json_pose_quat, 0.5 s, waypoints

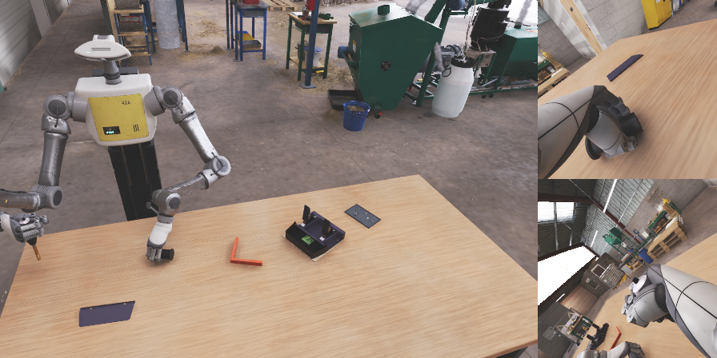R 659 -222 1073, -15 99 -5, 99 15 0, 0, tips 22 61 116, 21 38 77, 6 37 76, -10 33 70. L 611 73 776, -6 -13 -99, -90 43 0, 29, tips 15 -29 134, 24 -74 135, 7 -74 134, -11 -74 131. Base. Camera 1692 187 1892, -77 26 -58, 30 95 4
{"right": {"position": [0.659, -0.222, 1.073], "rotation": [0.521, -0.474, -0.549, -0.449], "gripper": 0.000, "thumb": [0.022, 0.061, 0.116], "index": [0.021, 0.038, 0.077], "middle": [0.006, 0.037, 0.076], "ring": [-0.010, 0.033, 0.070]}, "left": {"position": [0.611, 0.073, 0.776], "rotation": [0.060, 0.534, -0.843, 0.040], "gripper": 0.029, "thumb": [0.015, -0.029, 0.134], "index": [0.024, -0.074, 0.135], "middle": [0.007, -0.074, 0.134], "ring": [-0.011, -0.074, 0.131]}, "base": [0.000, 0.000, 0.000]}

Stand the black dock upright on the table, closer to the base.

{"right": {"rotation": [0.519, -0.474, -0.554, -0.446], "thumb": [0.023, 0.069, 0.112], "index": [0.021, 0.047, 0.061], "middle": [0.006, 0.046, 0.062], "ring": [-0.011, 0.043, 0.056]}, "left": {"position": [0.611, 0.073, 0.790], "gripper": 0.014, "thumb": [0.018, -0.060, 0.122], "index": [0.023, -0.057, 0.130], "middle": [0.006, -0.069, 0.132], "ring": [-0.011, -0.069, 0.130]}}
